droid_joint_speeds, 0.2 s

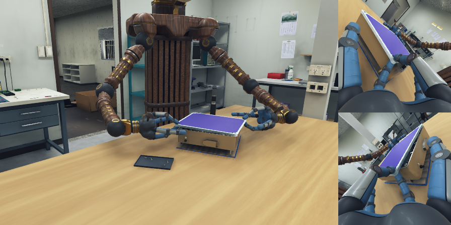R joints 69 46 -86 72 138 -79 80, 672 -246 864, 11 99 -1, 0 -1 -100, 1, tips 0 -11 178, 116 0 177, 0 9 178, -116 0 177. L joints 48 48 -77 59 138 -84 78, 711 135 866, -10 -100 -1, 0 -1 100, 2, tips 0 10 178, 120 0 176, 0 -12 178, -117 0 176. Torso joints 299. Base. Camera 1654 -655 1198, -91 34 -25, 35 94 1

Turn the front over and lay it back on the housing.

[0.03, 0.01, 0.01, 0.08, -0.02, 0.02, 0.03, 1.00, 0.000, 0.000, 0.000, 0.000, 0.000, 0.000, 0.000, 0.000, 0.000, 0.000, 0.000, 0.000, 0.03, 0.00, 0.01, 0.08, -0.01, 0.02, 0.02, 1.00, 0.000, 0.000, 0.000, -0.005, 0.000, 0.003, 0.000, 0.000, 0.000, 0.000, 0.000, 0.000, 0.001, 0.000, 0.000, 0.00]
